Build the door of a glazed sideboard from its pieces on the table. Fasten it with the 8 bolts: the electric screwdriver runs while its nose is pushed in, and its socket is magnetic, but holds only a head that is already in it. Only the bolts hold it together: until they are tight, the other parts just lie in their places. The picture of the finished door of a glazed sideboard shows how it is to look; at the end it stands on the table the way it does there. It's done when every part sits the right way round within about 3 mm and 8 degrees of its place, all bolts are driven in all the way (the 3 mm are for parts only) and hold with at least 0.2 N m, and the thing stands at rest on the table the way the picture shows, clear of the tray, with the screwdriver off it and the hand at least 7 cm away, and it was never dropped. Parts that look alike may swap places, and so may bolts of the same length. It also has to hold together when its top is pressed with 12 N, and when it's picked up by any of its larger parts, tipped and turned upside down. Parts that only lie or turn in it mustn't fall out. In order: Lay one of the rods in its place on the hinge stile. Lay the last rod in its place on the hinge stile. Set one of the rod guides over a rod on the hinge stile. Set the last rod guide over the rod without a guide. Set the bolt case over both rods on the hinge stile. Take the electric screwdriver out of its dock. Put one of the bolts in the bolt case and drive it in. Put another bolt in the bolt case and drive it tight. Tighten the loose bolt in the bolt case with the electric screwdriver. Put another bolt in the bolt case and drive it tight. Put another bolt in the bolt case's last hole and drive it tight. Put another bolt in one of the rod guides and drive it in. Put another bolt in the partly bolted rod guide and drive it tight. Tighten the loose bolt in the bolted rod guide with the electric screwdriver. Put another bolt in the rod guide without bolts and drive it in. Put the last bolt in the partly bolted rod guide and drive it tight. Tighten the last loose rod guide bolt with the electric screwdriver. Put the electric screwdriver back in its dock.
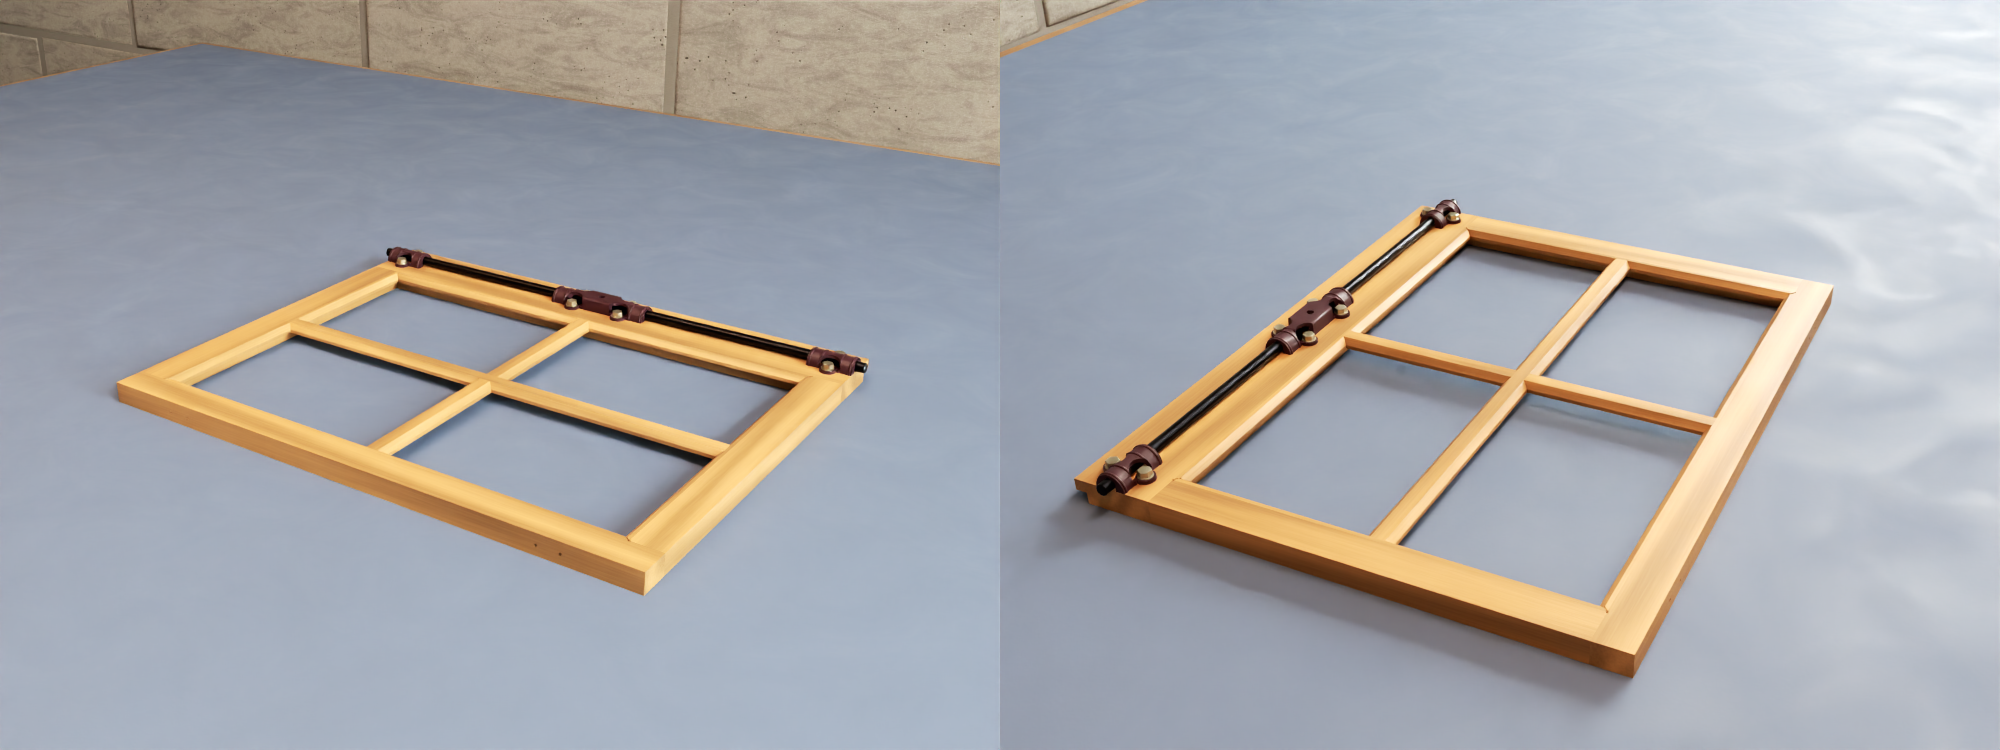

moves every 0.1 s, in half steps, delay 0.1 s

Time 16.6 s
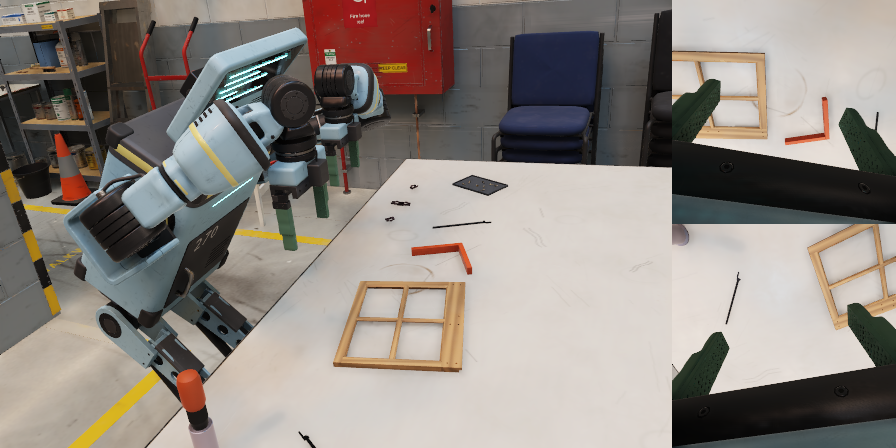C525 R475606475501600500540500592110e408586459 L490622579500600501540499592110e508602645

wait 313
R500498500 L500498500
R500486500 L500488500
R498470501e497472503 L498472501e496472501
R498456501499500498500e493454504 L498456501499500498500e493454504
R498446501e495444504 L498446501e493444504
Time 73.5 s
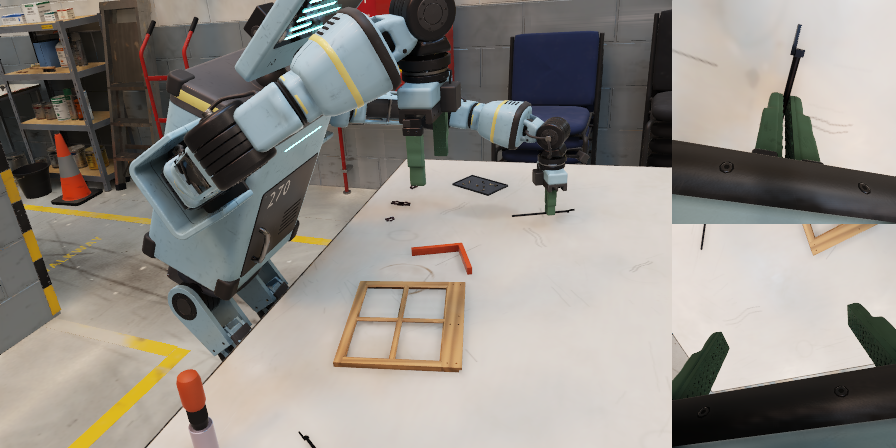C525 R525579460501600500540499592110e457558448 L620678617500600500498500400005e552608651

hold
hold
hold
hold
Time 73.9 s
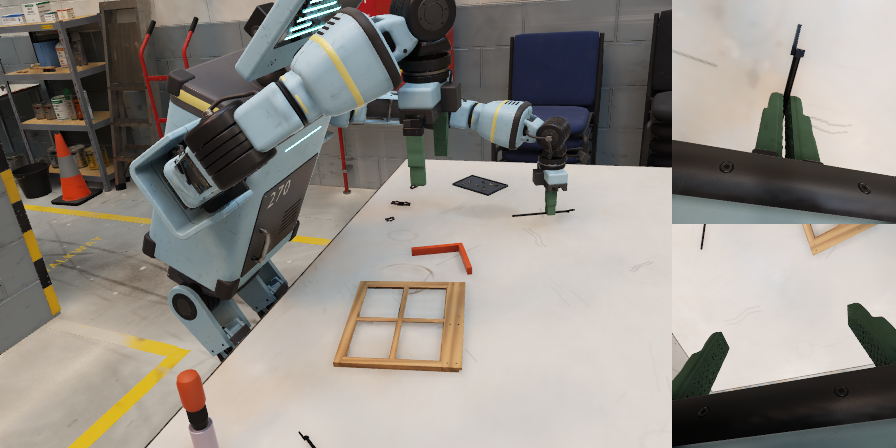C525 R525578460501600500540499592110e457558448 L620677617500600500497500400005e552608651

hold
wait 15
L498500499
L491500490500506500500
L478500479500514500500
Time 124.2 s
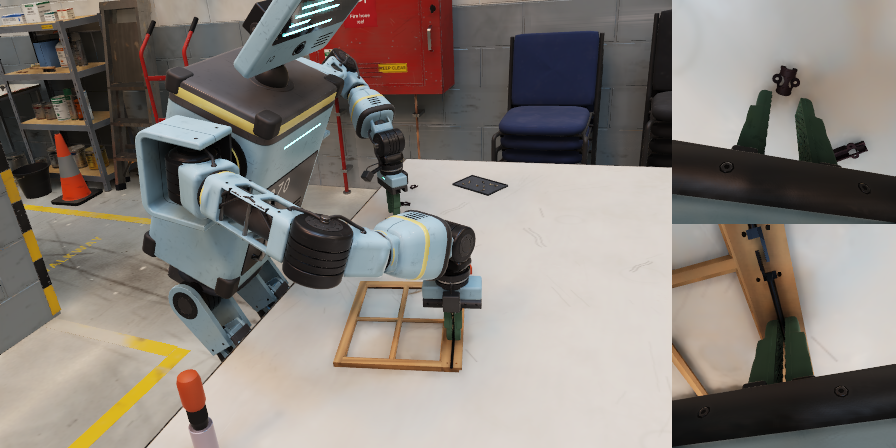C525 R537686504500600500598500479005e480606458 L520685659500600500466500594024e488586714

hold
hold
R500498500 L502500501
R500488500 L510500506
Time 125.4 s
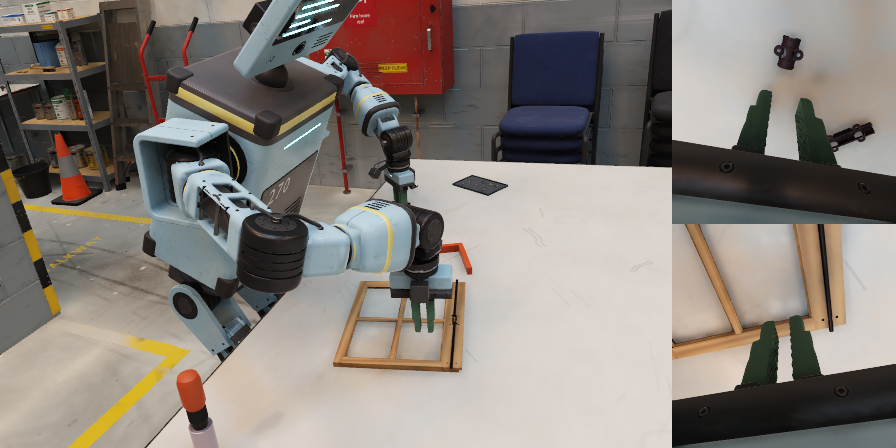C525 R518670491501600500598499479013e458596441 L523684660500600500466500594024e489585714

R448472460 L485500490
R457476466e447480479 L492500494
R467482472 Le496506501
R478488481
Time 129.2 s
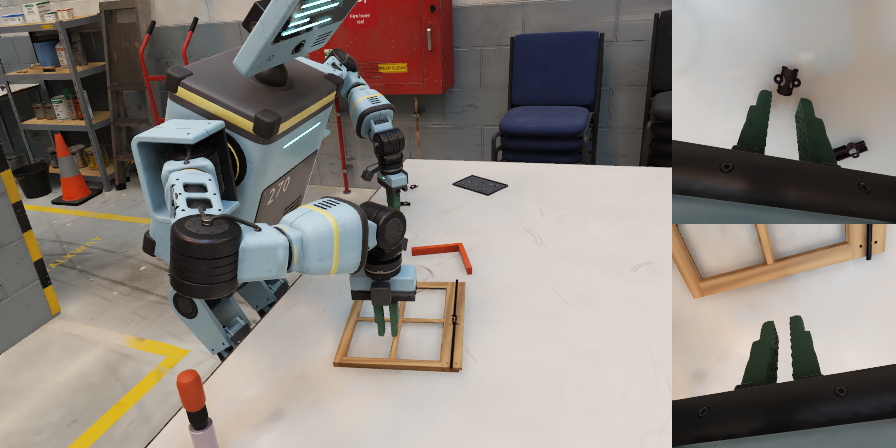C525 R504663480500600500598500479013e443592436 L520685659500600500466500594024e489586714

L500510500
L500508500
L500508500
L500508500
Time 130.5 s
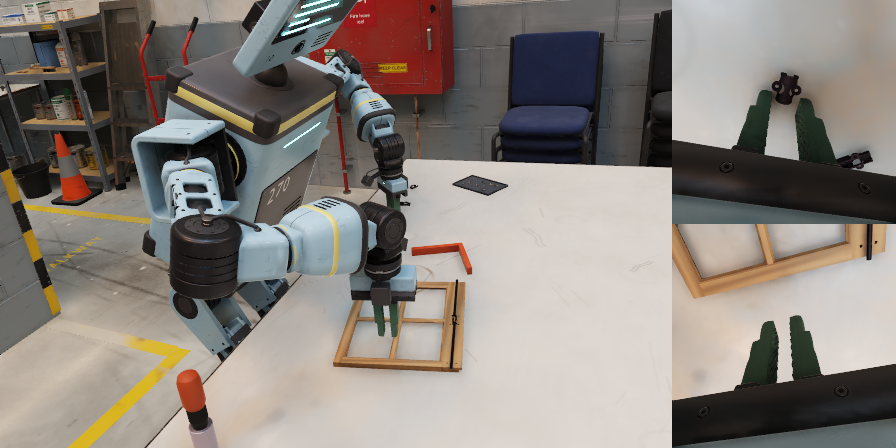C525 R504663480500600500598500479013e443592436 L520689659500600500466500594024e491587713

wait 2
L502500499500500500495
hold
L500500500500498500495
L500500500500498500495
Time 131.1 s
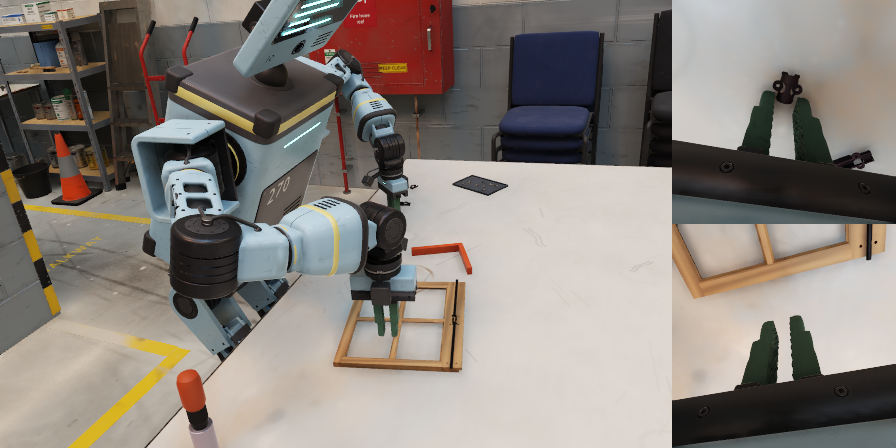C525 R505663480500600500598500479013e443592436 L520689659500600500466500594017e491587713

L500500500500500500495
hold
L500498500
L500494500500500500495
L500490500
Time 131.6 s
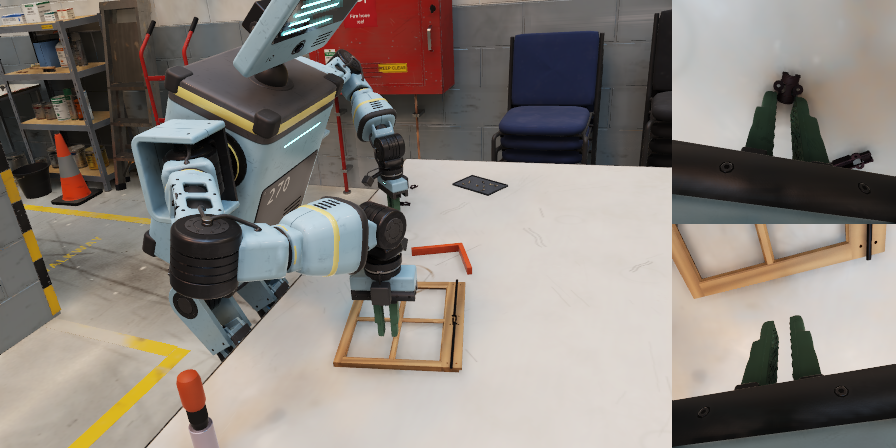C525 R505663480500600500598500479013e443592436 L520688659500600500466500594015e491587713

L500486500
L500484500
L500486500
L500492500
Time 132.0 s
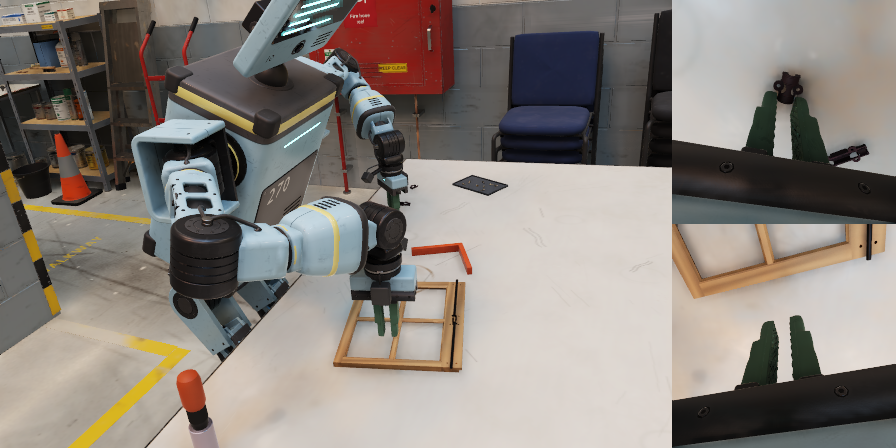C525 R504663480500600500598500479013e443592436 L520685659500600500466500594015e489586714

hold
hold
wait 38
L503498497
L514494490500498500500
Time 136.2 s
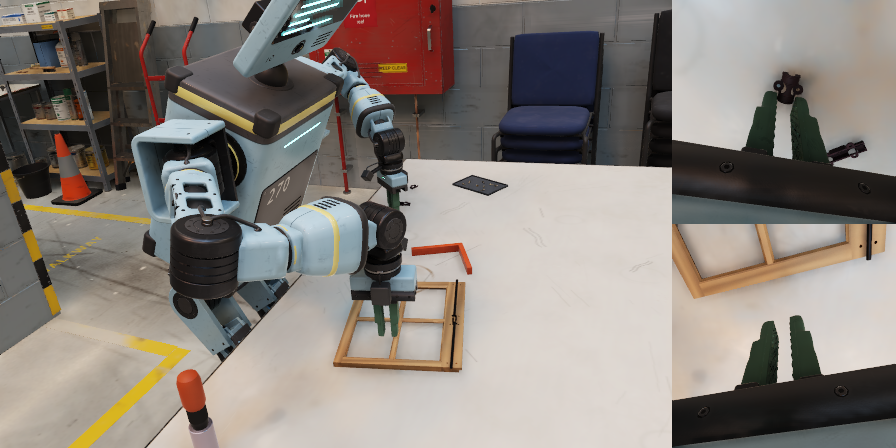C525 R504663480500600500598500479013e443592436 L520684658500600500466500594015e489586714

L529488476500492500500
L545478461500488500500
L557472445500484500500
L563470429500480500500
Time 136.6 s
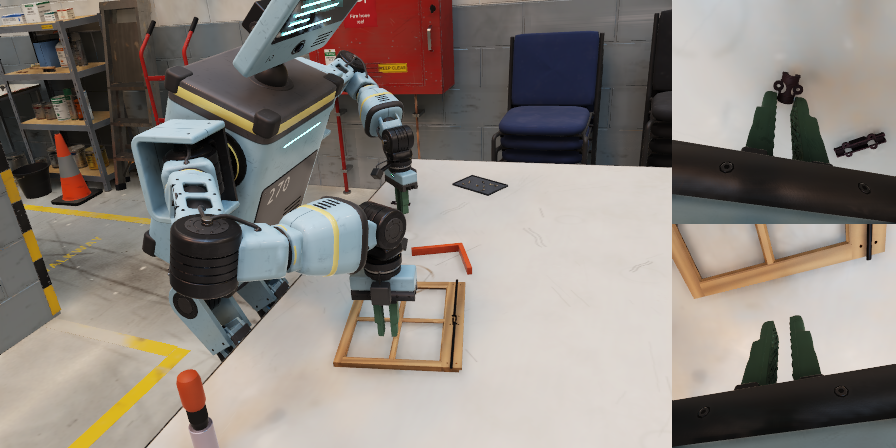C525 R504663480500600500598500479013e443592436 L529680650500600500457500591015e499589711

L559472420500476500500
L544478411500474500500
L528486405500474500500
L512492399500476500500e597520430
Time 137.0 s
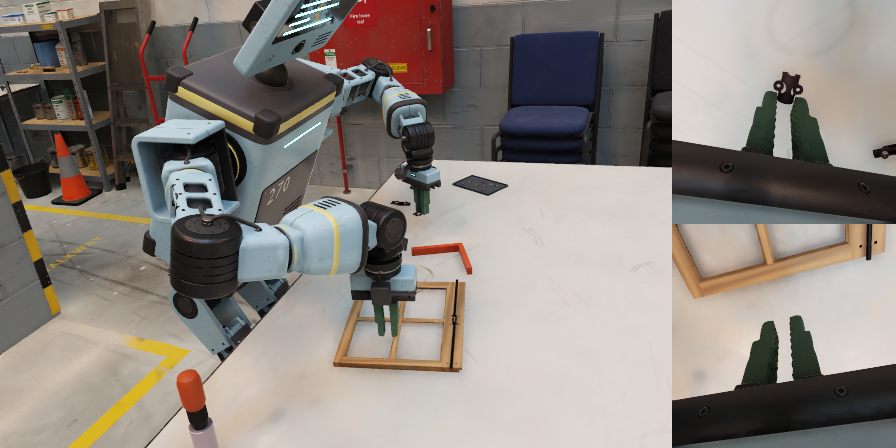C525 R505663480500600500598500479013e443592436 L540675631500600500441499581015e520595701

L504496395500474500500
L503498398500472500500
L501500398498472501500
L503500398498472499500
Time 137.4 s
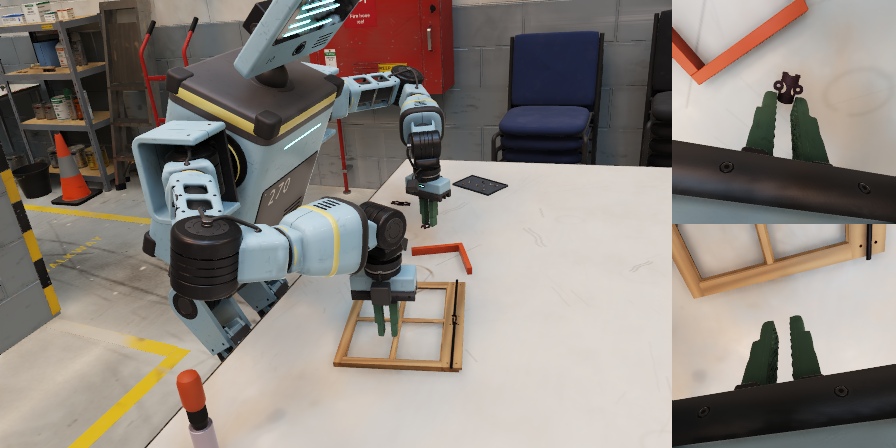C525 R505663480500600500598500479013e443592436 L540675608499600501426499567015e539600682

L505500397499470498500
L505500399500468500500
L505504397498468501500
L510512394498468501500e533518393
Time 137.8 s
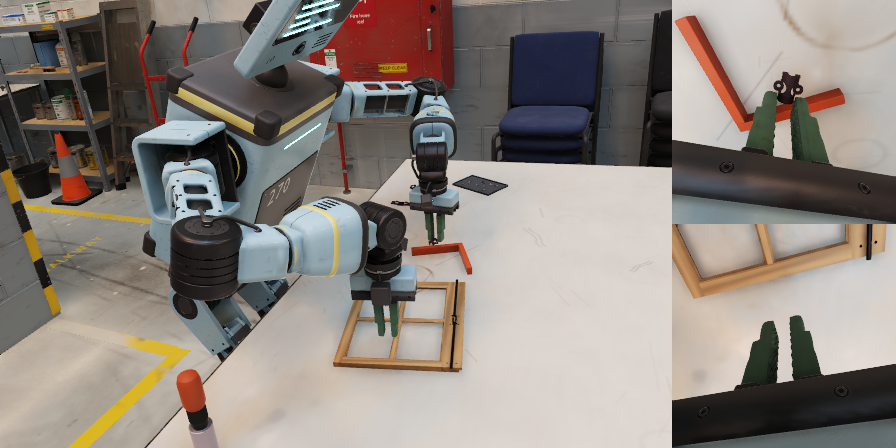C525 R505663480500600500598500479013e443592436 L542675585500600500412500547015e550605660

L517518396500470500500
L522518407499474498500
L521520424498478499500
L518518445498484499500
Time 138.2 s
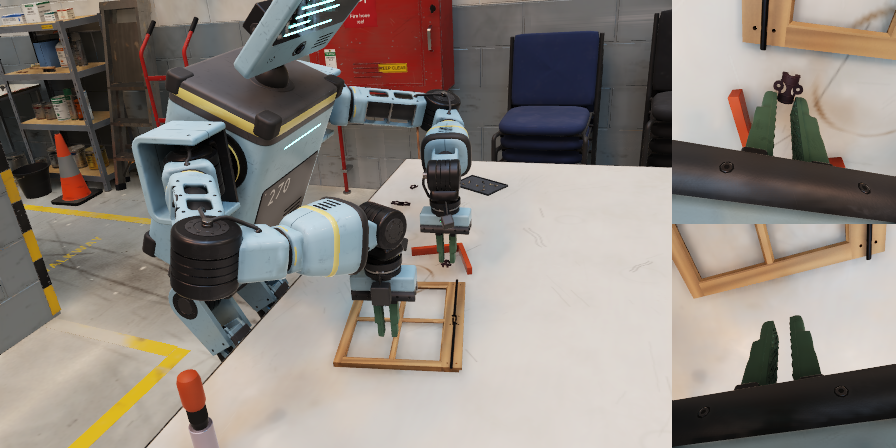C525 R505663480500600500598500479013e443592436 L546679564500600500404500528015e554609639

L514514461500488500500
L509508473500492500500
L506504484
hold
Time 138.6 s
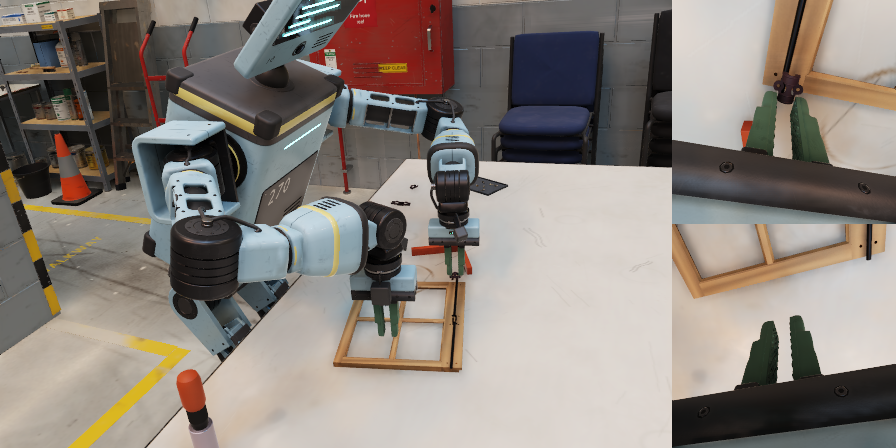C525 R505663480500600500598500479013e443592436 L548681557500600501402500522015e554611633

L500500500500498500500
hold
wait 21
L500502500
L502506499
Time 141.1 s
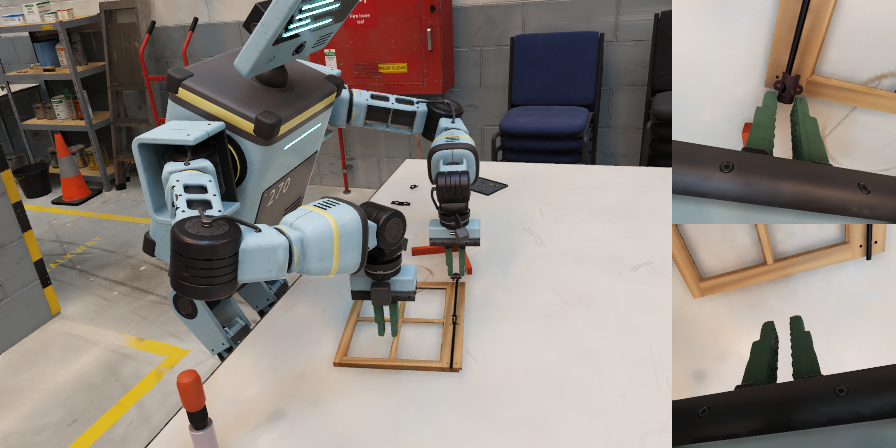C525 R504663480500600500598500479013e443592436 L548681557500600501402500521015e554611633

L502508499
L500508500
L500508500
L500510500
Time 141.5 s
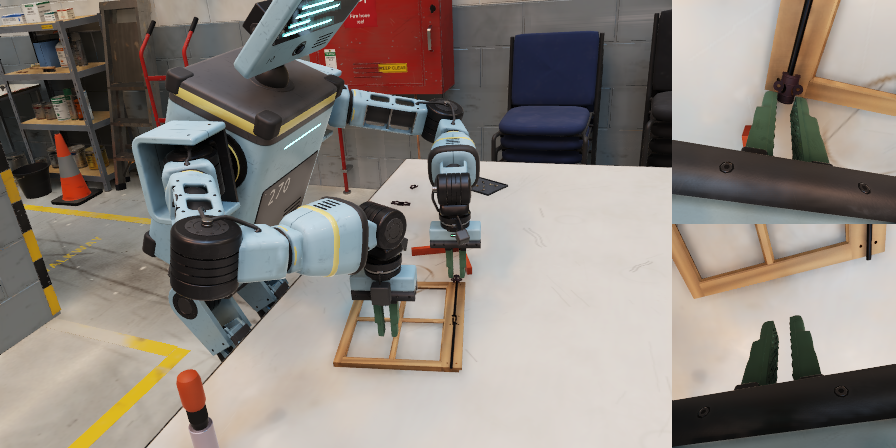C525 R505663480500600500598500479013e443592436 L548683557500600501402500521015e553612632

L500510500
L500506500
L502502499
L502502501
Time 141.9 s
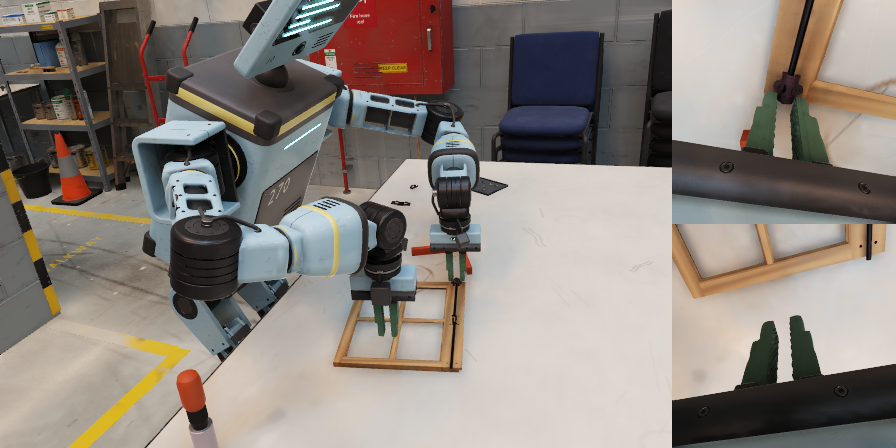C525 R505663480500600500598500479013e443592436 L548685557500600501402500521015e553613632

L501504502
hold
L500504500
L500504500
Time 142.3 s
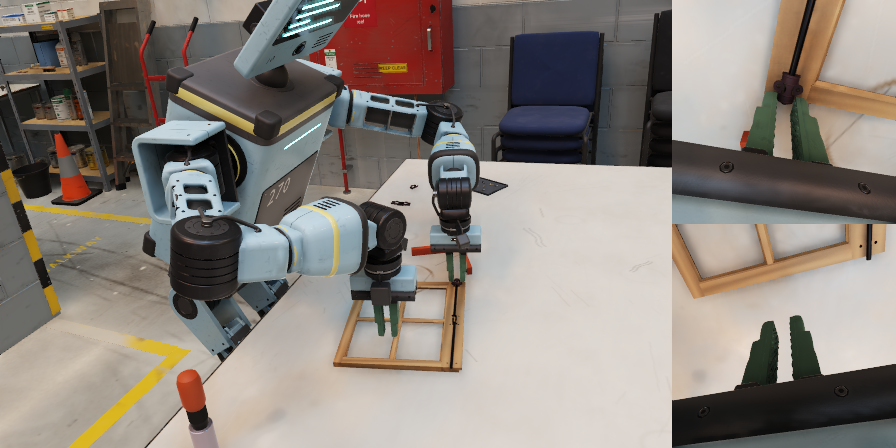C525 R505663480500600500598500479013e443592436 L548685558500600500402500521015e553613632

L500504500
L500504500
hold
L500500500
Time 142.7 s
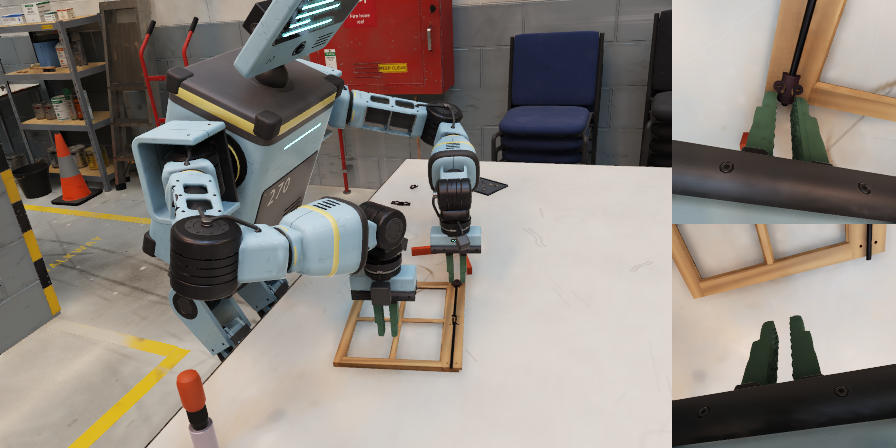C525 R504663480500600500598500479013e443592436 L548686558500600501402500521015e553613632

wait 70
L500500500500500500515
L500500500500500500508
hold
L500490500
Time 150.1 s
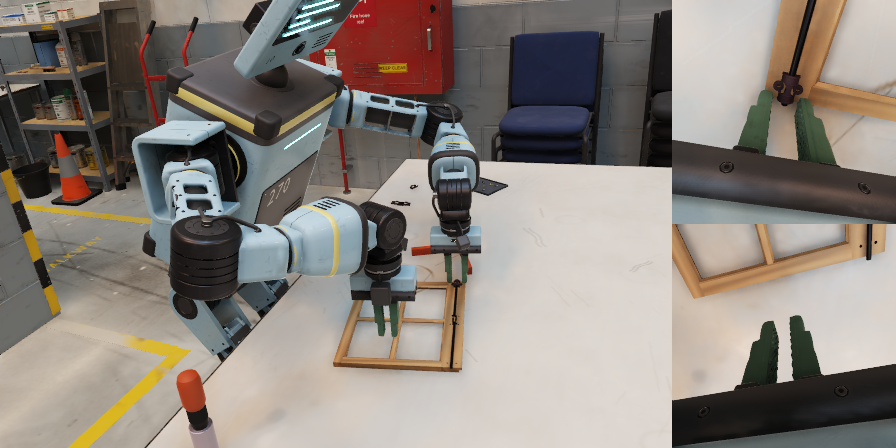C525 R504663480500600500598500479013e443592436 L548686558500600501402500521023e553613632

L501478502
L500468523500504500500
L498462554500508500500
L498454577500510500504
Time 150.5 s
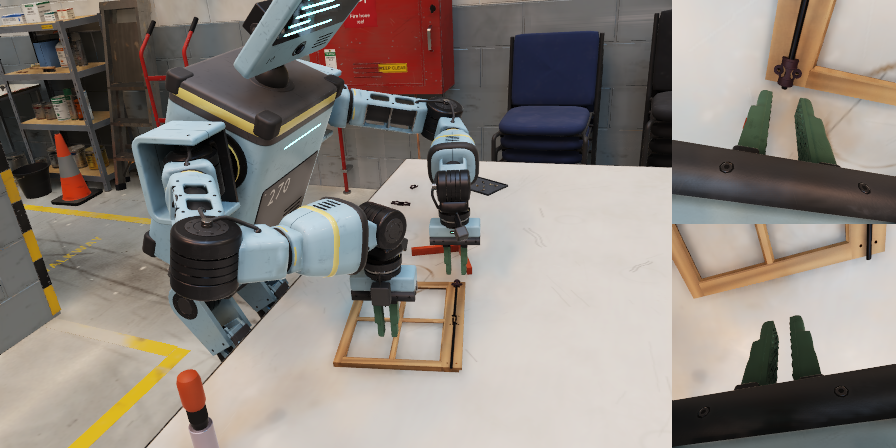C525 R505663480500600500598500479013e443592436 L548679563500600500403500524023e554609639

L496446590500510500500
L495450597500512500500
L497460601500512500497
L497470602501512502500
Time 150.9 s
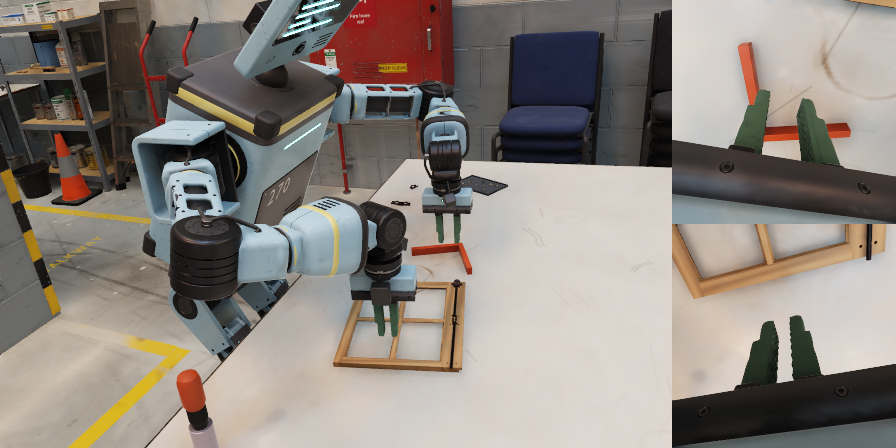C525 R504663480500600500598500479013e443592436 L547669584501600500405501532024e550603661

L499476602502514501500
L503484603502514501500e449472595
L504494605501512502500
L504498607500512500500
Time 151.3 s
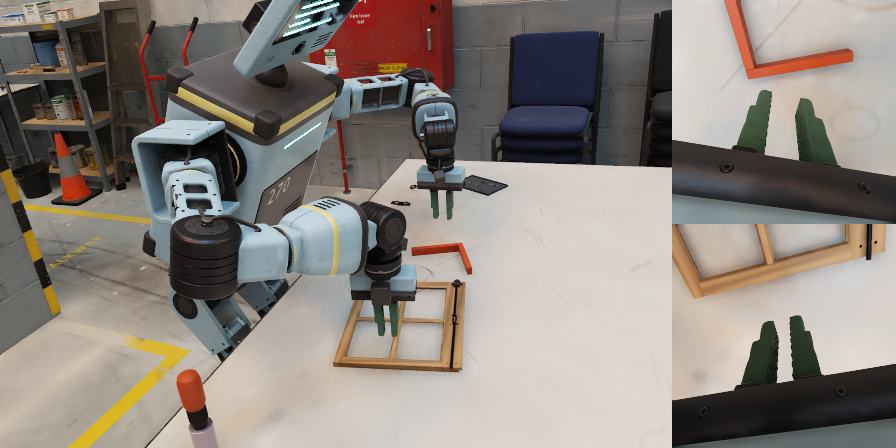C525 R505663480500600500598500479013e443592436 L548665607500600500409500542024e538597683

L506498606500514500500
L506498604502514499500
L505502602502512499500
L503502603500512500500
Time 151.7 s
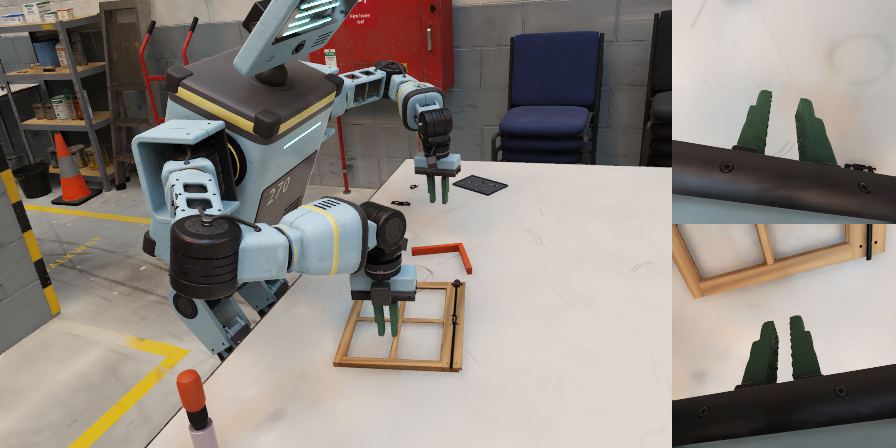C525 R504663480500600500598500479013e443592436 L549665631500600500414500551024e520594700

L500500604501514502500
L498500604500514500500e413486545
L495502603500514500500
L493502602502514499500
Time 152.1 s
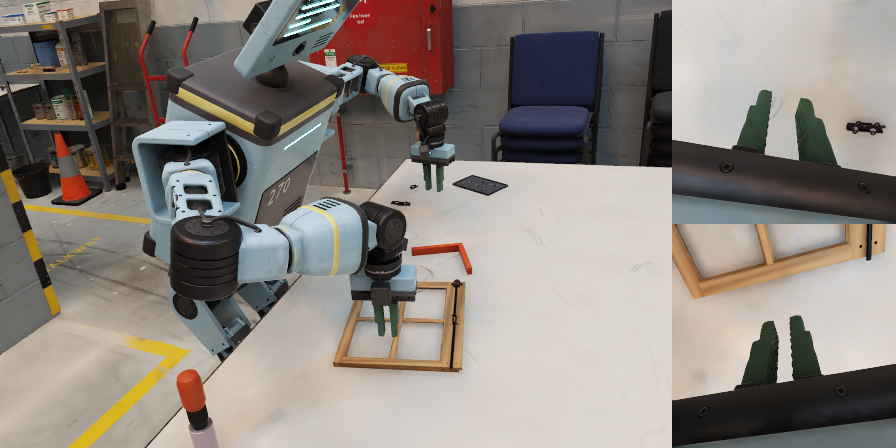C525 R504663480500600500598500479013e443593436 L548665654499600499420500560024e500590711

L490502600502512499500e423486521
L490508600500512500500
L493512604500514500500
L492518606500514500500e446492507
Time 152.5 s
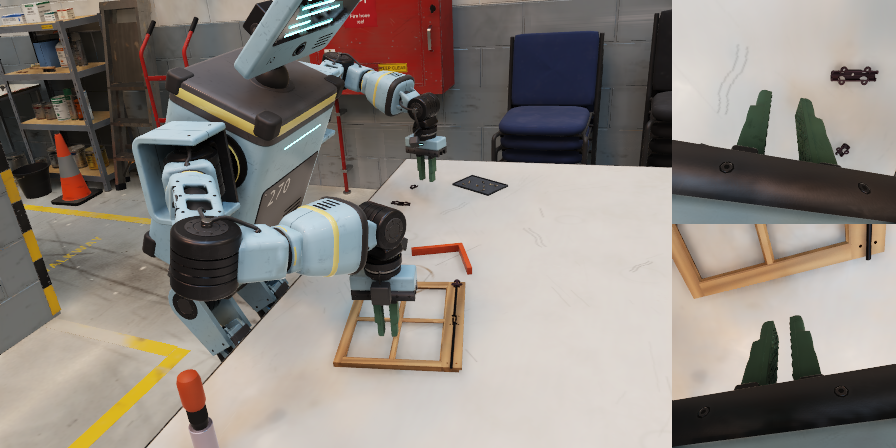C525 R504663480500600500598500479013e443593436 L547667676500600500426500567024e484586714

L491526604500512500500
L494534599502512499500
L497540596502512499500e488502501
L499544587500512500500
